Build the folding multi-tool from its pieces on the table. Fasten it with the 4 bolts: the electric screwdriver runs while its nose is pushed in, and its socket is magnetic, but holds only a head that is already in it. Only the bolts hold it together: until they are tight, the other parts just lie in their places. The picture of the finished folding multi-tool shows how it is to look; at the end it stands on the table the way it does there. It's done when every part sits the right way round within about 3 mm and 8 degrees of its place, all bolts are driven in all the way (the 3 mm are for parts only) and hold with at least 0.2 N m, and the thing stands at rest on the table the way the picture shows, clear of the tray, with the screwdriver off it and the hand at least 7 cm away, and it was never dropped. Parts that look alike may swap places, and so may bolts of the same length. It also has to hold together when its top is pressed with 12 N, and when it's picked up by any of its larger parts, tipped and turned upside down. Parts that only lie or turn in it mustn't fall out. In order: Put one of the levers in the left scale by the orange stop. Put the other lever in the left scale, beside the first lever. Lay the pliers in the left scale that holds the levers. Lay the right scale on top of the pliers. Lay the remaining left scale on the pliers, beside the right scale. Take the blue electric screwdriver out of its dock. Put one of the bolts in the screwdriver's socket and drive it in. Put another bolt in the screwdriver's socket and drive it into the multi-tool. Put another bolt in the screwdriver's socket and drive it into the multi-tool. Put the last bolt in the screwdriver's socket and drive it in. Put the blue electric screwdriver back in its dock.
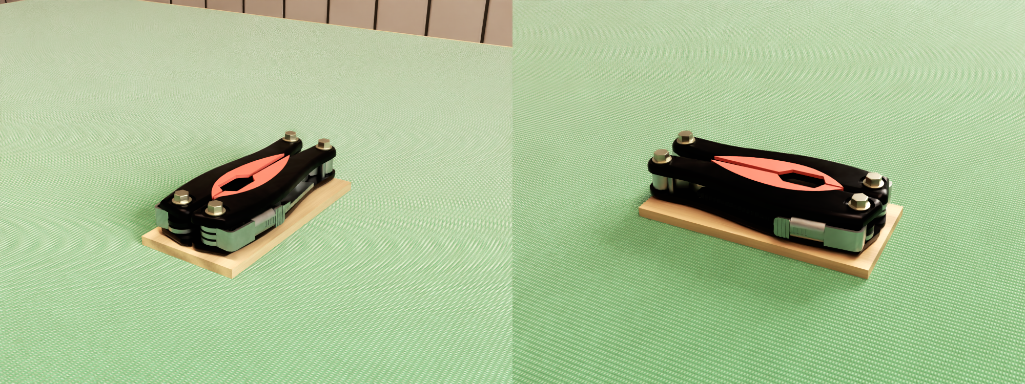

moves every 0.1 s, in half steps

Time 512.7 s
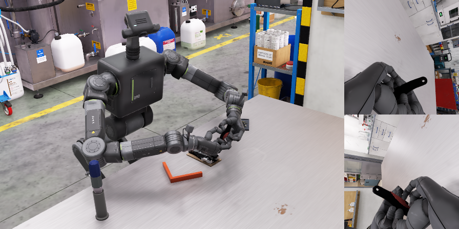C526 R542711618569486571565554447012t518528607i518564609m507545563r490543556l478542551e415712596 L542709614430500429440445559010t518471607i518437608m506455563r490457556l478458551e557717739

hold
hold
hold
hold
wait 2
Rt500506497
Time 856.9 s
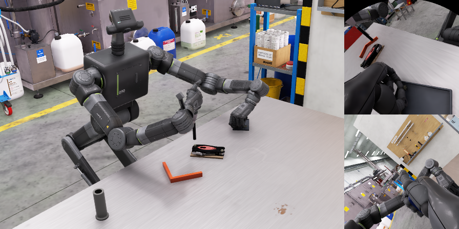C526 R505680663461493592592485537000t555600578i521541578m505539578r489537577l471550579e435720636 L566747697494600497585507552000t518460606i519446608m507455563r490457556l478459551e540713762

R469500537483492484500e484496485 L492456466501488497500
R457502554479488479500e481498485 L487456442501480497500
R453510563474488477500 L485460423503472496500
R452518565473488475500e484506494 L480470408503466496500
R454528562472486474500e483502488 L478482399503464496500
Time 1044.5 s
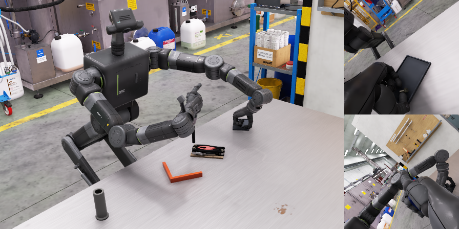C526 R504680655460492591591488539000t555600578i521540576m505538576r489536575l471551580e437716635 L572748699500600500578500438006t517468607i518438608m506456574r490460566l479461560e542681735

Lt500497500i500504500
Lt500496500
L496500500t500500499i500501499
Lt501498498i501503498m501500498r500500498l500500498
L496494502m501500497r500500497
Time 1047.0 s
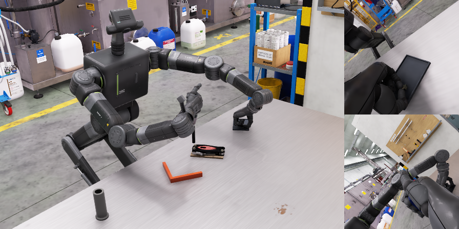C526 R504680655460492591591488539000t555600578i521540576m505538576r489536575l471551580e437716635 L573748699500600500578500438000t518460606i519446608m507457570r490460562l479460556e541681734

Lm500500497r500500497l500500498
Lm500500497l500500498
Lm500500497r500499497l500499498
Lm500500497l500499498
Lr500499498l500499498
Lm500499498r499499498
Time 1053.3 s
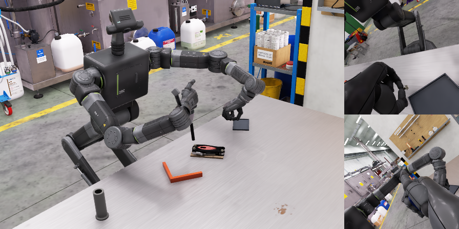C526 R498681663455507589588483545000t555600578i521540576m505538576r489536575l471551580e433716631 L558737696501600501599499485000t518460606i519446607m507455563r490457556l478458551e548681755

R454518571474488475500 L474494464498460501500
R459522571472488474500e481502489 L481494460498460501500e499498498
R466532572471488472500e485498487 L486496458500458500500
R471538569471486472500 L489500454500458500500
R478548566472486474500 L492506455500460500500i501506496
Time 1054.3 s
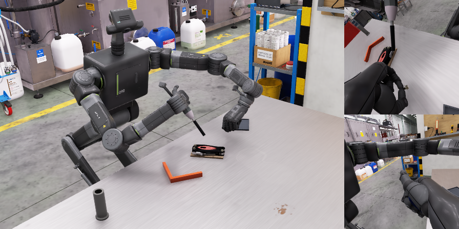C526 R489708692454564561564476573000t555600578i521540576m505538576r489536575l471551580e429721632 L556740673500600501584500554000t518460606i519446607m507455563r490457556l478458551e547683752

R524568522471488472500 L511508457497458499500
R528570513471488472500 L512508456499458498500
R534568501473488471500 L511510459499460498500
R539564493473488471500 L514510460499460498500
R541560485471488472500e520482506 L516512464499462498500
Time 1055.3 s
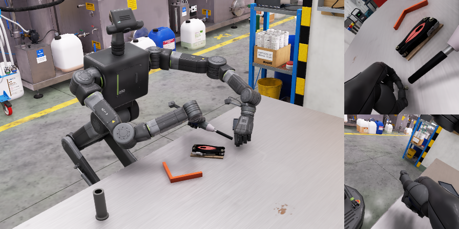C526 R508742688477595522541489591000t555600578i521540576m505538576r489536575l471551580e439718638 L563748656500600500542500591000t518460606i519446608m507455563r490457556l478458551e545686746

R506528499 L499512498499498498500
R500518500 L498506501
L498504501
R497500499498500496500 L498502501500500500500e499496494
hold
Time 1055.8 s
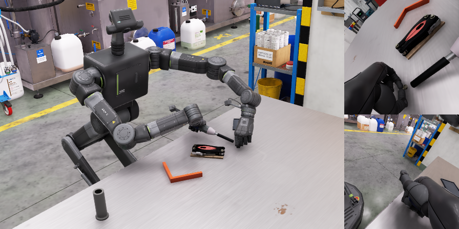C526 R509746688478595521540489591000t555600578i521540576m505538576r489536575l471551580e439720639 L563749656500600500541500591000t517461606i519446608m507455563r490457556l478458551e545686746

hold
hold
hold
hold
hold
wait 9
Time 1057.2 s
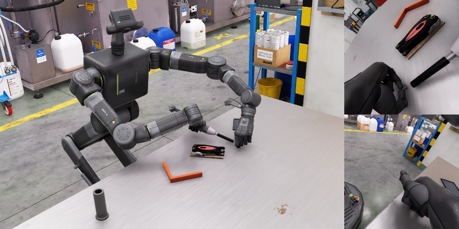C526 R509746688479595521540489591000t555600578i521540576m505538576r489536575l471551580e439720639 L563749656500600500541500591000t517461606i519446607m507455563r490457556l478458551e545686746

hold
hold
hold
hold
hold
hold
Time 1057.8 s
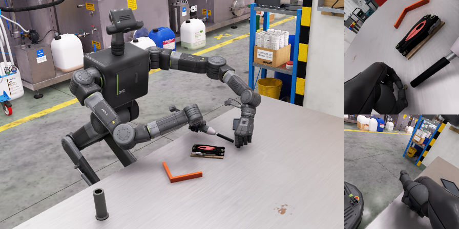C526 R509746688479595521540489591000t555600578i521540576m505538576r489536575l471551580e439720639 L563749656500600500541500591000t517461606i519446607m507455563r490457556l478458551e545686746

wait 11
Lt501495498
hold
hold
hold
hold
hold
hold
hold
hold
hold
hold
R499496494
R500498487500498496500
R500500482500496496500
R500502482500494496500
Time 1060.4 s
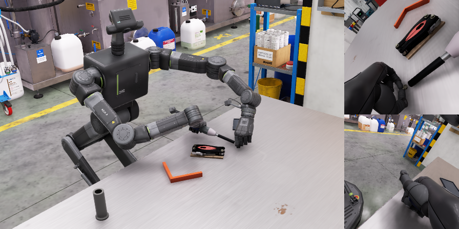C526 R509747685479596521539488592000t555600578i521540576m505538576r489536575l471551580e438720639 L563749656500600500541500591000t517461606i519446607m507455563r490457556l478458551e545686746

R501502484498494496500
R501500484498494496500 L496498502
R500498487
hold
R497496499
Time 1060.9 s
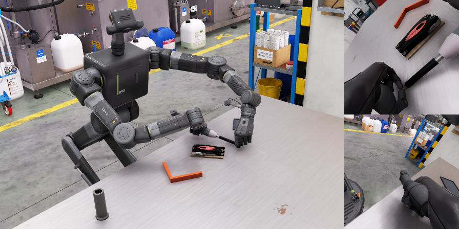C526 R510748682479596520535488593000t555600578i521540576m505538576r489536575l471551580e439719639 L563749656500600500541500591000t517461606i519446607m507455563r490457556l478458551e545685746

hold
hold
hold
R497496499
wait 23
Lt501495497
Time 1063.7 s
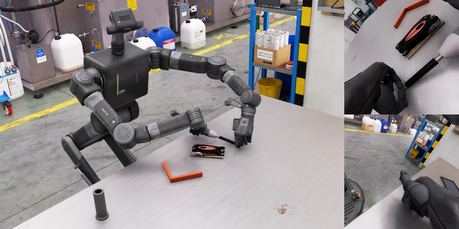C526 R510748682479596520535488593000t555600578i521540576m505538576r489536575l471551580e439719639 L563749656500600500542500591000t517461606i519446607m507455563r490457556l478458551e545685746

hold
hold
hold
hold
hold
hold
hold
hold
Li501505497
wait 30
R498496501
R498498501
R500498500
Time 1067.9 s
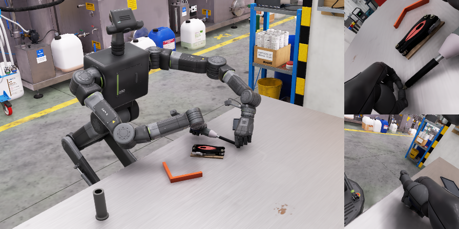C526 R510748682479596520535488593000t555600578i521540576m505538576r489536575l471551580e439719639 L563749656500600500542500591000t518461606i519446607m507455563r490457556l478458551e545685746

R502498499
R504496498
R504496498
R505496496
R506498495
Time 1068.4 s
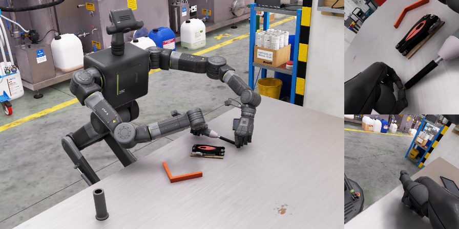C526 R511749682480596520535488593000t555600578i521540576m505538576r489536575l471551580e440719639 L564749656500600500541500591000t517461606i519446607m507455563r490457556l478458551e545685746

R506498495
R506498495
R506498495
R506500495
R507498497
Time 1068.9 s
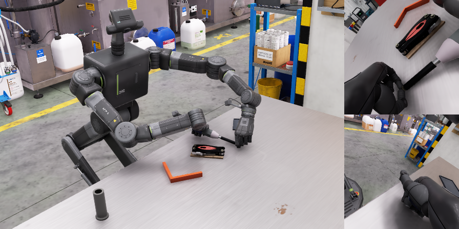C526 R512749681480596519535488593000t555600578i521540576m505538576r489536575l471551580e441718640 L564749656500600500541500591000t517461606i519446607m507455563r490457556l478458551e545686746

R507498497
R506498495
R505498493
L494502501
hold
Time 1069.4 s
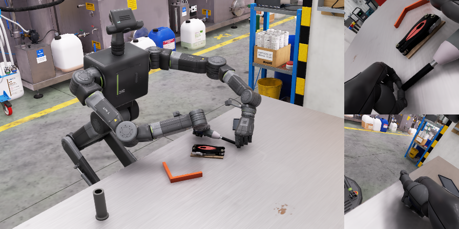C526 R513750681481596519535489593000t555600578i521540576m505538576r489536575l471551580e442718640 L564749656500600500541500591000t517460605i519446608m507455563r490457556l478458551e545686746

hold
hold
L494498501
L494502501
Lt502496499
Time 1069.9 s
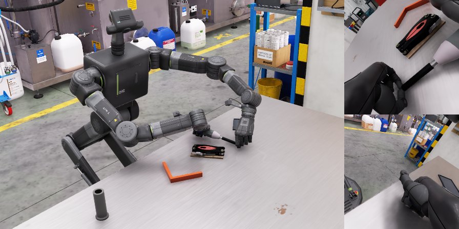C526 R513750681481596519535489593000t555600578i521540576m505538576r489536575l471551580e442718640 L564749656500600500541500591000t517460605i519446607m507455563r490457556l478458551e545686745

hold
hold
hold
hold
hold
hold
hold
Li501506496
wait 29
Lt503496500
hold
hold
hold
hold
hold
hold
hold
hold
hold
hold
hold
hold
hold
R499498498
R497498499
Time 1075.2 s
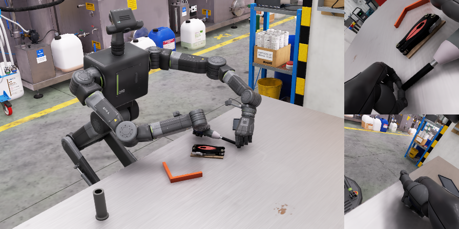C526 R513750681481596519535489593000t555600578i521540576m505538576r489536575l471551580e442718640 L564749656500600500541500591000t517460606i519446607m507455563r490457556l478458551e545686745

R494496501
R492494502 Lt502497499
Lt501499500i501503499
Lt499500500i500499500
Lt500501500
Lt500502500i500498500
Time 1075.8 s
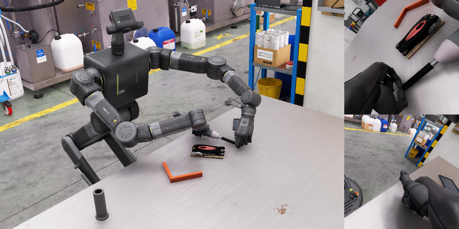C526 R512749681480596520535488593000t555600578i521540576m505538576r489536575l471551580e441718640 L564749656500600500541500591000t517461605i519445607m507455563r490457556l478458551e545686746

Lt500503500i499497500
R497496499 Lt500505502i499495501
Lt500507501i498492501m500501505r500500503l501502502
Li498491502m500502507r500501504l500501503
Lt501506501i499492502m500501508r500502507l501502506
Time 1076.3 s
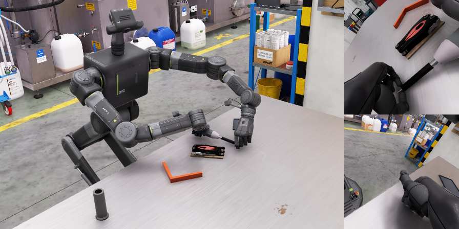C526 R512749681480596520535488593000t555600578i521540576m505538576r489536575l471551580e441718640 L563749656500600500542500591006t517468606i518438607m507456568r490458559l479459553e545686746

Lt501505501m500500506r500501504l500500504
L496498502i499495502m500500505r500501505l500501505
L496494502t500499500i500501500l500501503
Lt500495499i500504499m499500500r500500501l500501501
L497494499t500492497i501507497m500500497r500500497l501500497
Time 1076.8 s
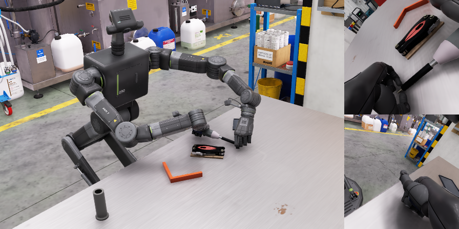C526 R512749681480596520535488593000t555600578i521540576m505538576r489536575l471551580e441718640 L563749656500600500542500591006t518468606i518438607m506457573r490459564l479461559e545686746

Li501506498r500500497l501500497
Lm500500497r500500497
Lt499504501i499496502m500500499r500500499
Lt500505502m500501503r500500502l500500502
Lt500505503i499495503
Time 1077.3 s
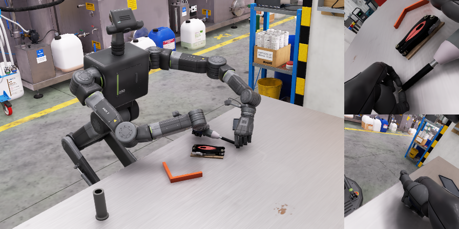C526 R512749681480596520535488593000t555600578i521540576m505538576r489536575l471551580e441718640 L563749656500600500542500591005t517468605i518438607m507457571r490460563l479461557e545685746

Lt500502502i500499501m500500502
Lm500499502r500500502l500500502
Lt500499500r500500502
Lr500500502
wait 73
R496494502
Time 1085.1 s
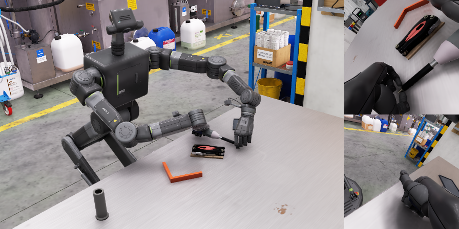C526 R512749681480596520535488593000t555600578i521540576m505538576r489536575l471551580e441718640 L563749656500600500542500591006t518468607i518438608m507457574r490460566l479461559e545685746

R492488502 L496496502
R485480505
R478468509502500499500
R472456511503502501500
R471442514505504502500e487492482
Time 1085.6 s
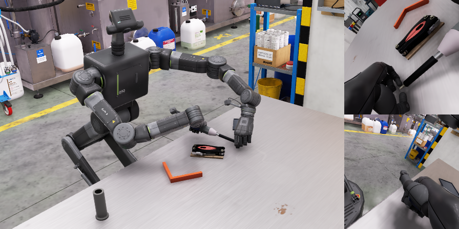C526 R509744683479596521536488592000t555600578i521540576m505538576r489536575l471551580e439718638 L563749656500600500542500591006t518468607i518438608m507457574r490460566l479461559e545685746

R473434517509508505500
R475430517515512508500
R478430515521516512500
R479426512524520513500
R483422510527520514500
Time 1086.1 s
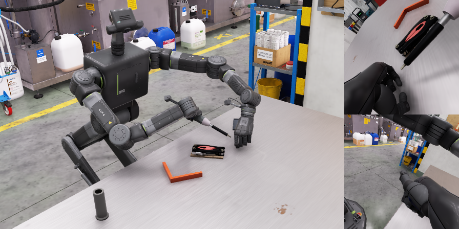C526 R503728687474589537548478585000t555600578i521540576m505538576r489536575l471551580e435718635 L563749656500600500542500591006t518468607i518438608m507457574r490460566l479461559e545685746

R490420507527520514500
R498418505527522516500
R505420502527522516500
R509422496527522516500e501490493
R515422490527522514500
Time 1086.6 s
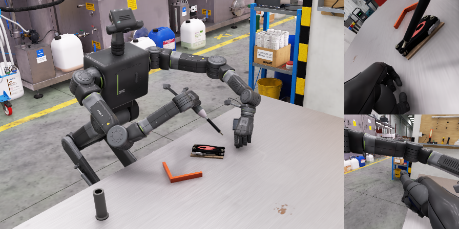C526 R503708689472573563567468567000t555600578i521540576m505538576r489536575l471551580e434718634 L563749656500600500542500591006t518468607i518438608m507457574r490460566l479461559e545685746

R519424484525522515500
R524430480525520515500
R528436475526520516500
R534438470527522516500
R538442464527522514500 L498494501
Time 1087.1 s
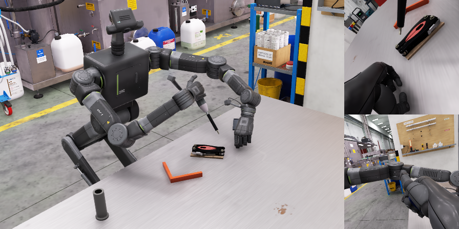C526 R510690685476551583582466545000t555600578i521540576m505538576r489536575l471551580e436715633 L563749656500600500542500591006t518468607i518438608m507457574r490460566l479461559e545685746

R544450461525522515500 L498488501
R546458458525522515500 L493478503
R549466454525522515500 L482468509496498497500
R550474452525522515500 L467460518491496495500
R549482450525522515500 L447460532488494493500
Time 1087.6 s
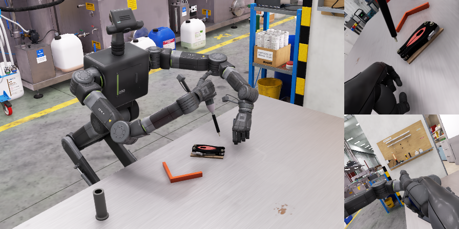C526 R523680674487527595593471521000t555600578i521540576m505538576r489536575l471551580e440712634 L561743657502600497540502591006t518468607i518438608m507457574r490460566l479461559e547682752

R552490446526524516500e509488500 L427460542483492493500e513468591
R552494446526522516500 L412462547480490492500
R551500449525522515500 L402464545478488491500
R545506456522520514500 L397468539478488491500
R539512461519518511500 L396470528476490492500
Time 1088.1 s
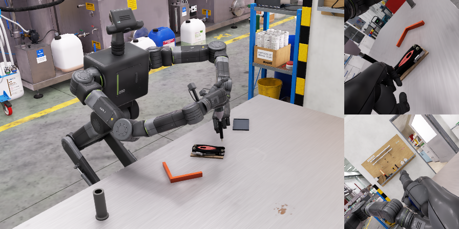C526 R538679661503503600598483497000t555600578i521540576m505538576r489536575l471551580e442710636 L540734667512597481532515593006t518468607i518438608m507457574r490460566l479461559e548674775

R526512472513512509500 L397472512479492493500e498512528
R517512481510508506500 L402474494479492493500
R507510488504506505500 L415476470478490491500
R502506495 L429480450477488489500
R497502499 L453486425475488490500
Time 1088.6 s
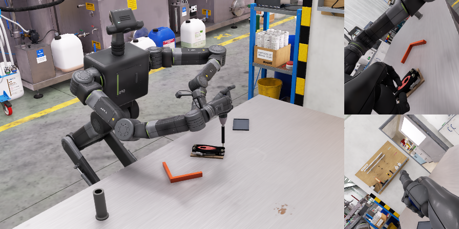C526 R543682656510495599599489489000t555600578i521540576m505538576r489536575l471551580e444711637 L518728663521591464527530591006t518468607i518438608m507457574r490460566l479461559e548682773

L480494408475488490500
L508504405477488489500
L520512413477490489500
R496496502 L526518430482492491500
L522520449486494494500
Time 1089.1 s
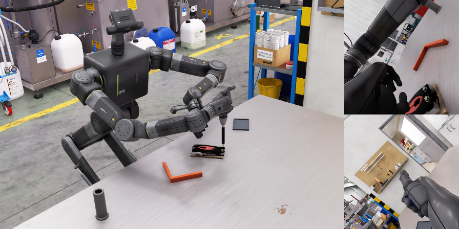C526 R543683656510495599599489489000t555600578i521540576m505538576r489536575l471551580e444711637 L519730641532581450522545587006t518468607i518438608m507457574r490460566l479461559e545697757

L515518471491496495500
L506516488
hold
hold
L497498499
hold
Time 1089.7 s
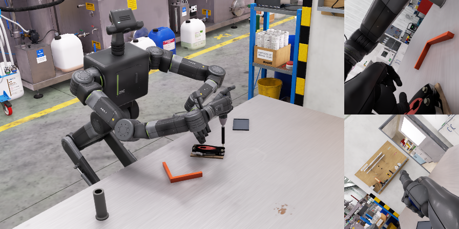C526 R543683656510495599599489489000t555600578i521540576m505538576r489536575l471551580e443711637 L522733637534578447521548585006t518468607i518438608m507457574r490460566l479461559e544701755

hold
hold
hold
hold
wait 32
R496498500
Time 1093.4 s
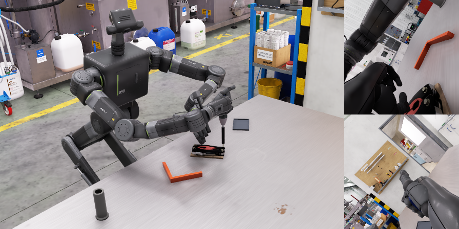C526 R543683656510495599599489489000t555600578i521540576m505538576r489536575l471551580e444711637 L522733637534578447521548585006t518468607i518438608m507457574r490460566l479461559e544701755

hold
R496498500
hold
hold
hold
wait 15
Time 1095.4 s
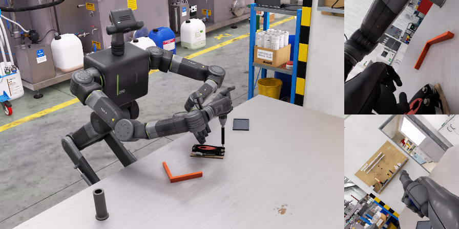C526 R543683656510495599599489489000t555600578i521540576m505538576r489536575l471551580e443711637 L522733637534578447521548585006t518468607i518438608m507457574r490460566l479461559e544701755

hold
hold
hold
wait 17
R496498502
hold
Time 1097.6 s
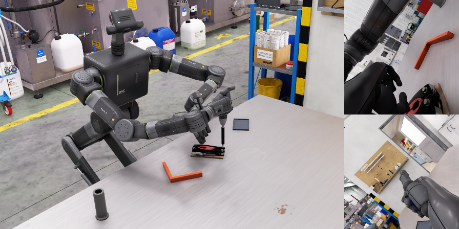C526 R543683656510495599599489489000t555600578i521540576m505538576r489536575l471551580e443711637 L522733637534578447521548585006t518468607i518438608m507457574r490460566l479461559e544701755

R496500502
R496500502
hold
R496498502
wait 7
R497498499
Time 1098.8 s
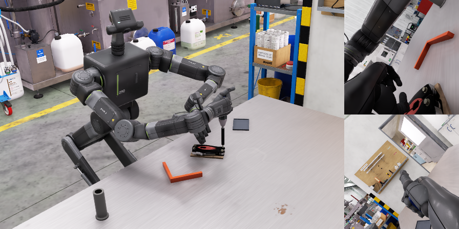C526 R542684657510495599599489489000t555600578i521540576m505538576r489536575l471551580e443712637 L522733637534578447521548585006t518468607i518438608m507457574r490460566l479461559e544701755

hold
R498498501
R496498502
R496500502
R496500500
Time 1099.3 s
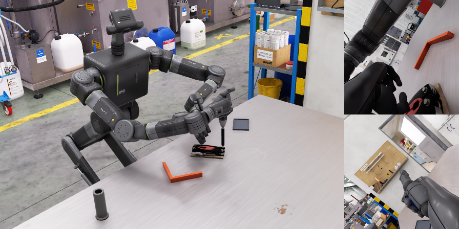C526 R543685656510495599599489489000t555600578i521540576m505538576r489536575l471551580e443712638 L522733637534578447521548585006t518468607i518438608m507457574r490460566l479461559e544701755

hold
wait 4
L498500501
L498504501
L498508501
L498512501
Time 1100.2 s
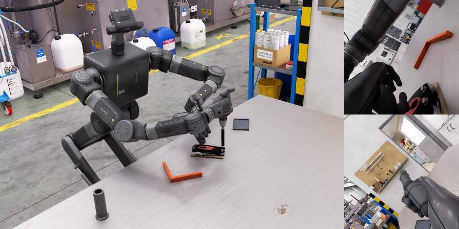C526 R542685656510495599599489489000t555600578i521540576m505538576r489536575l471551580e443712638 L522734637534578448521548585006t518468607i518438608m507457574r490460566l479461559e544702755

L498512501
L496512502
L496508500
L496504500
L498500501
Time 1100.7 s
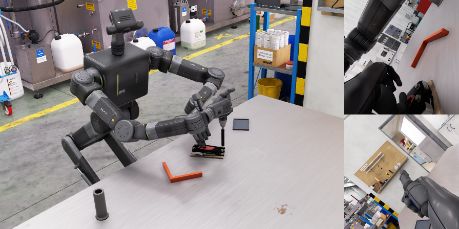C526 R542685656510495599599489489000t555600578i521540576m505538576r489536575l471551580e443712638 L521737637534578448521548585006t518468607i518438608m507457574r490460566l479461559e543704755

hold
hold
Lt500501500
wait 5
L498500501t500502500
hold
hold
hold
L498500501
hold
R498500501 Lt501502501
R496504502
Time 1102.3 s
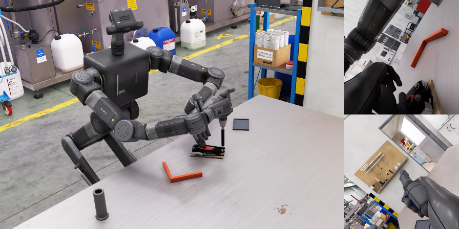C526 R543686656510495599599489489000t555600578i521540576m505538576r489536575l471551580e443712638 L522737637534578448521548585006t517468606i518438608m507457574r490460566l479461559e543704755

R496508502
R496508502
R498508501
R498508501
R499506498
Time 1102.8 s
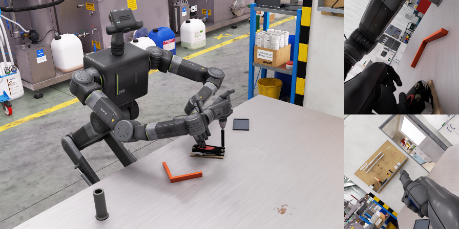C526 R542687657510496599599488489000t555600578i521540576m505538576r489536575l471551580e443713638 L521737637534578448521548585006t517468606i518438608m507457574r490460566l479461559e543704755

R499506498501500502500
R499506498503500501500
hold
hold
R498506501
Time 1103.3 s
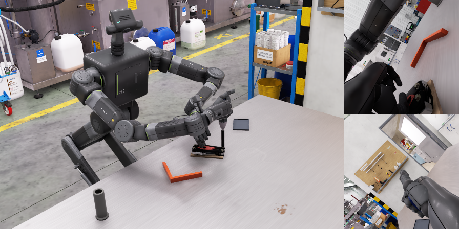C526 R542687656510495599599488489000t555600578i521540576m505538576r489536575l471551580e443713638 L521737637534578448521548585006t517468606i518438608m507457574r490460566l479461559e543704755

hold
hold
R497506499
hold
R497506499
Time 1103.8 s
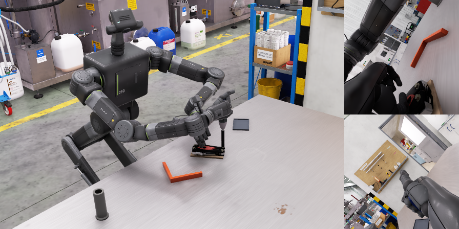C526 R542687656510495599599488489000t555600578i521540576m505538576r489536575l471551580e443713638 L521737637534578448521548585006t517468606i518438608m507457574r490460566l479461559e543704755

Lt502502501
R498506501
R498506501
hold
R497506499 Lt501501500
